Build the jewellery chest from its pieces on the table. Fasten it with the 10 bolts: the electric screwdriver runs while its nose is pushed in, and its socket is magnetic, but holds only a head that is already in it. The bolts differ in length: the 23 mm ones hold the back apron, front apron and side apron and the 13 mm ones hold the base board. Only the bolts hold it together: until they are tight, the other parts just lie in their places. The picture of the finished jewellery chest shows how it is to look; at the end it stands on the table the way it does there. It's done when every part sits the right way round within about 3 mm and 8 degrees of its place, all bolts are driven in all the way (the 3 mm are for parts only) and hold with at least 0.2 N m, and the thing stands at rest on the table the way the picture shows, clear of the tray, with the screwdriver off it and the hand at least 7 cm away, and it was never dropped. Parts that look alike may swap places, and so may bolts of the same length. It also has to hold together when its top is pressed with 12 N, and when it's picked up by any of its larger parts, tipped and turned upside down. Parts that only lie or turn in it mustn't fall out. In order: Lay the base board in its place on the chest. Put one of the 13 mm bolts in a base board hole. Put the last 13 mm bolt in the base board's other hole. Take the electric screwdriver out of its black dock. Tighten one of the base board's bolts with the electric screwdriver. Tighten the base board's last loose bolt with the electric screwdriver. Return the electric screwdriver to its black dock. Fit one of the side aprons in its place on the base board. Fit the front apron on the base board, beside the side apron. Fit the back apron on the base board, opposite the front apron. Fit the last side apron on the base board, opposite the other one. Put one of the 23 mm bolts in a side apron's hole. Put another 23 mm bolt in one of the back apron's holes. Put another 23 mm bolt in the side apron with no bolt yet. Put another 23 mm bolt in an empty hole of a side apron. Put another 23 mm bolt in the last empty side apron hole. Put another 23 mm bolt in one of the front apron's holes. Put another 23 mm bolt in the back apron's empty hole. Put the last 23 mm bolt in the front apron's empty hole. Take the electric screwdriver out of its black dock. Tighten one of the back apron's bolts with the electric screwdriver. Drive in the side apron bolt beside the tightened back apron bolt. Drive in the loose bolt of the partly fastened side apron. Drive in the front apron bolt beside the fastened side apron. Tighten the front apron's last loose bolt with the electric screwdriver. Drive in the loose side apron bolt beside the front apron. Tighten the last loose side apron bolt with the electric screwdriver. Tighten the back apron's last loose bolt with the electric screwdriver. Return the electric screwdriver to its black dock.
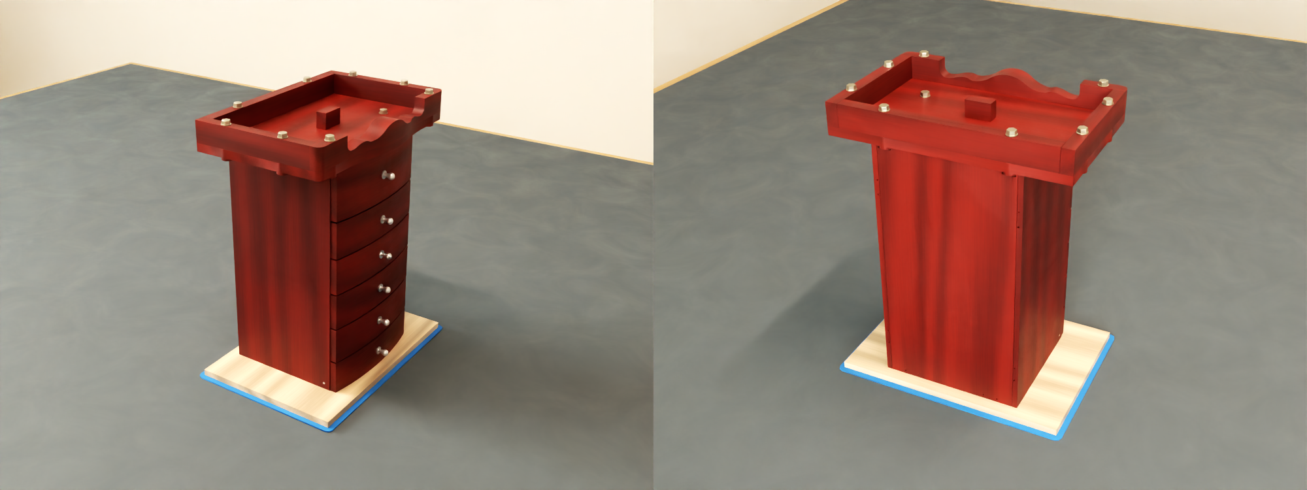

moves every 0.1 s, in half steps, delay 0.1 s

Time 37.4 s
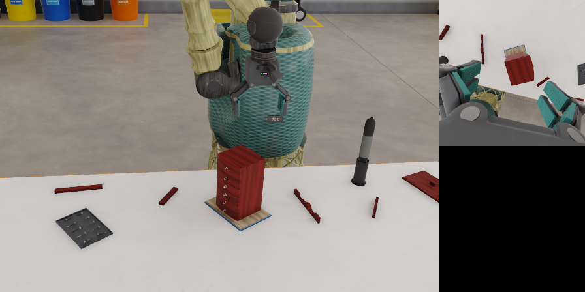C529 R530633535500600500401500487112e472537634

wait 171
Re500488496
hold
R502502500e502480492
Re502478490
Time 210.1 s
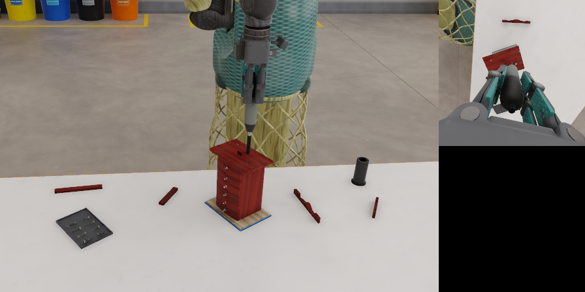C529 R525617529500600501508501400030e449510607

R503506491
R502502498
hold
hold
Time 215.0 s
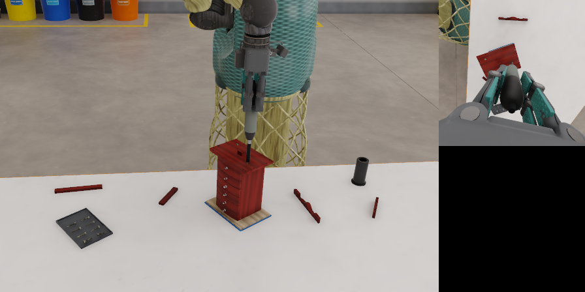C529 R525621526500600500508500400030e450512604

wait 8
R500500502
R500504502
R500504500
R502506500
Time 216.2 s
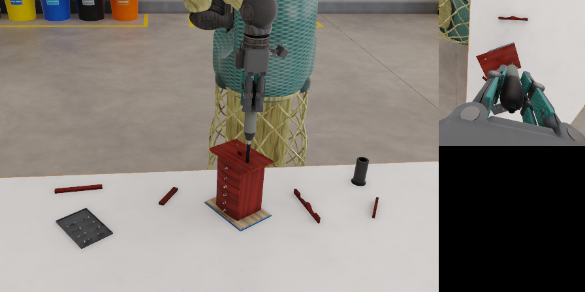C529 R524621526500600500508500400030e450512604

R500508500
R500508500
R500510500
hold
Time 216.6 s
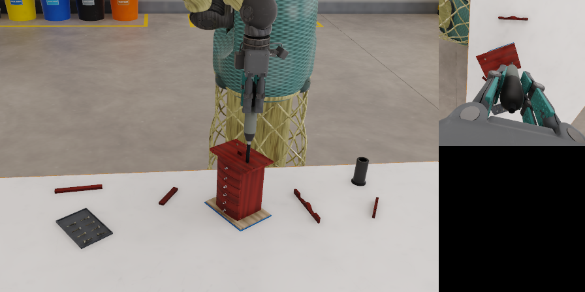C529 R524622526500600500508500400030e450512604

R500508500
hold
hold
hold
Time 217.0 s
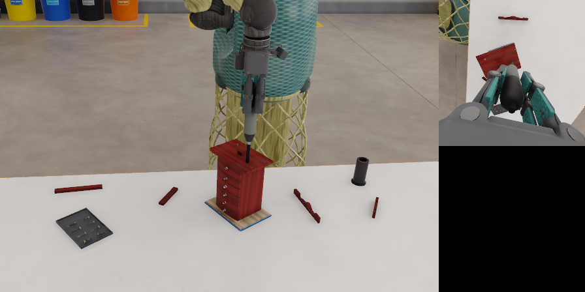C529 R524622526500600500508500400030e450512604

hold
R500508500
hold
hold
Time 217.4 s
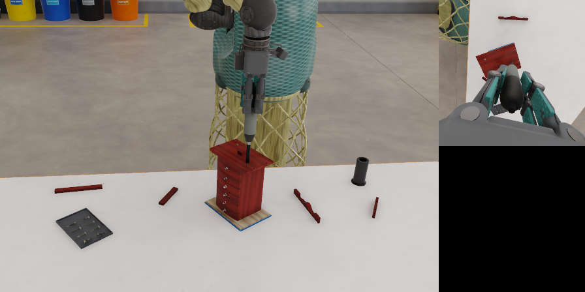C529 R524622526500600500508500400030e450512604

hold
hold
R502508500
hold
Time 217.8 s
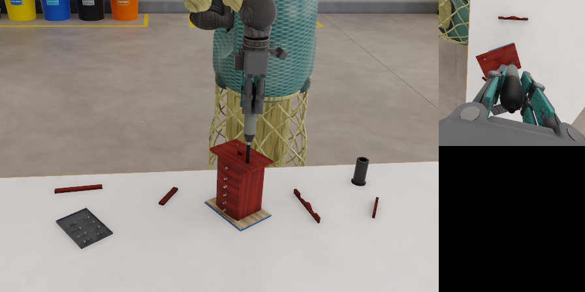C529 R524622526500600500508500400030e450512604

R500508500
hold
hold
hold
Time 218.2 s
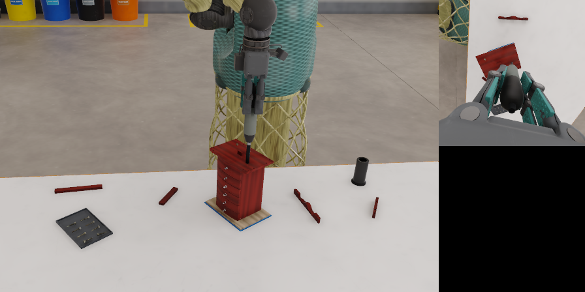C529 R524623526500600500508500400030e450512603

hold
hold
R500508500
hold
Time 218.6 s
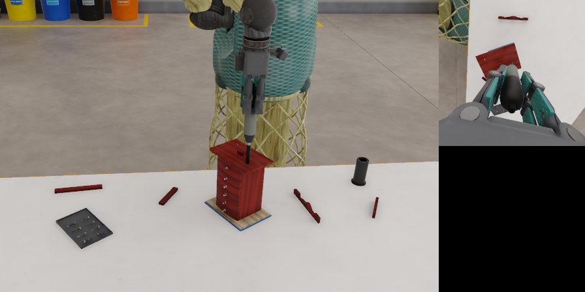C529 R524623526500600500508500400030e450512603

hold
hold
R500508502
hold
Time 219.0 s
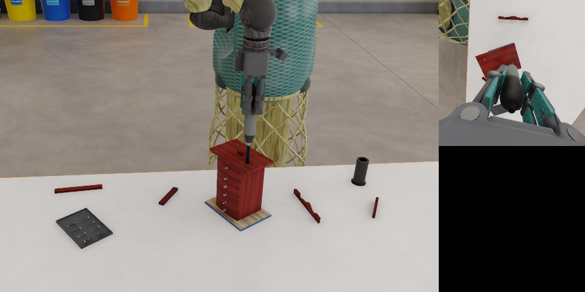C529 R524623526500600500508500400030e450512603

hold
hold
hold
hold
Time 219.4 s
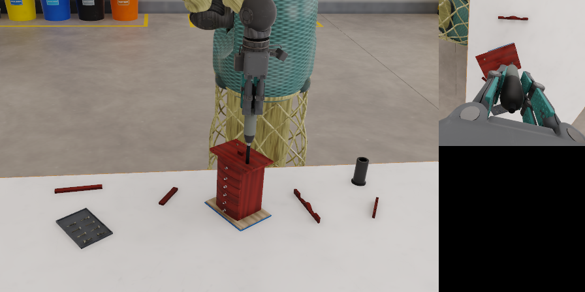C529 R524623526500600500508500400030e450512603

hold
R500508500
hold
hold
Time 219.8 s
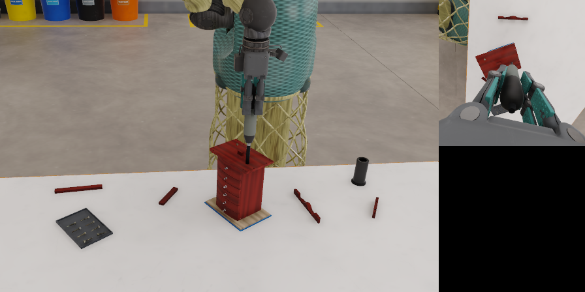C529 R524623526500600500508500400030e450512603

hold
hold
R500508500500502500500
hold
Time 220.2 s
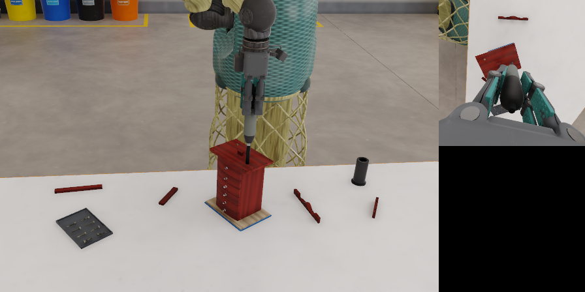C529 R524623526500600500508500400030e450513603

hold
hold
hold
hold
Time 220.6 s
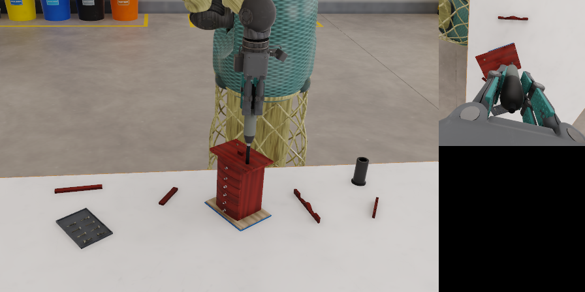C529 R524623526500600500507500400030e450513603

hold
hold
R502504502
R502500502
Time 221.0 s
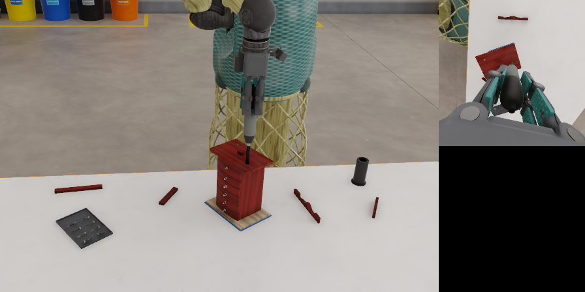C529 R524623526500600500507500400030e450513603

R500496502
R500494500
R500492500
R502486502
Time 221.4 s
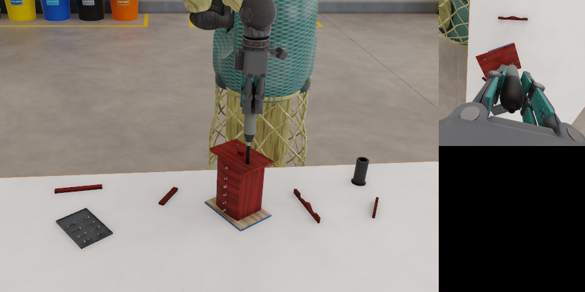C529 R524622526500600500507500400030e450512604

R509478507
R522474512
R543480523
R563490534
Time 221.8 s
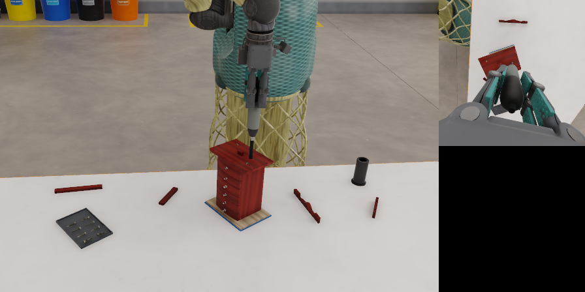C529 R527619527500600500507500400030e450511605

R581494545e544484499
R592496551
R592498553
R592498553
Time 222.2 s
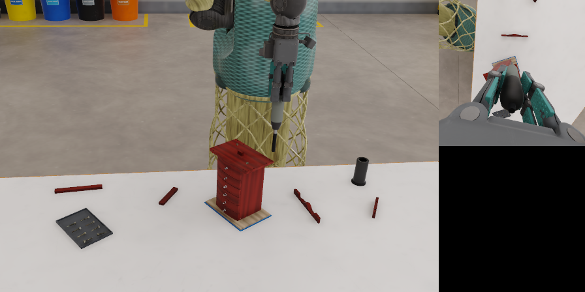C529 R545618537500600500507500400030e460507605

R594496553
R594494553
R597496555
R595498555
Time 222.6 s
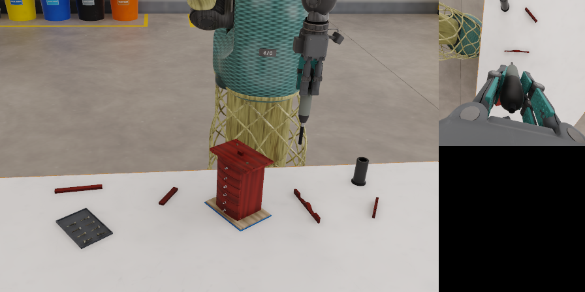C529 R565618548500600500507500400030e475503605

R594500553
R594504551
R594510553
R594516553
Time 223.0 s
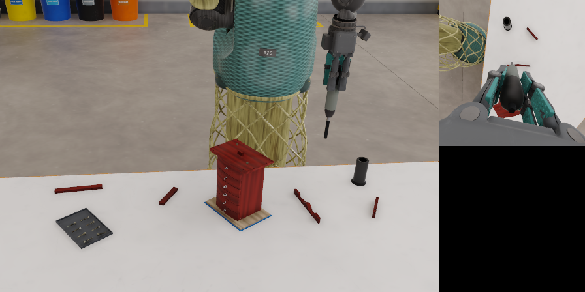C529 R586619560500600500507500400030e491500606

R592524551
R587532548
R582546543
R576558540
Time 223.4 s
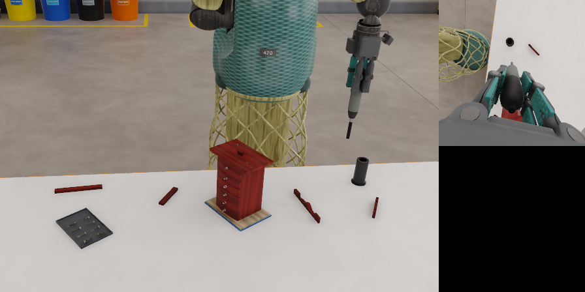C529 R606625571500600500507500400030e509502607

R565562536
R554558529
R538548522e544528486
R525538516e520532474
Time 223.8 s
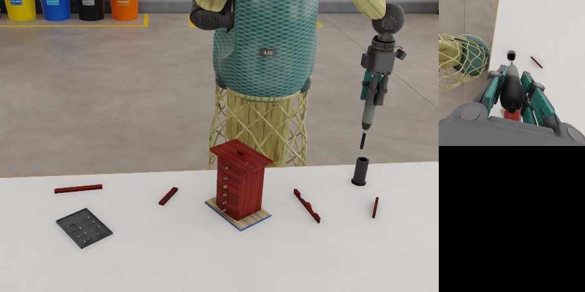C529 R619638578500600500507500400030e526507606

R515528507e505528473
R507518503
R502510502
R500502502
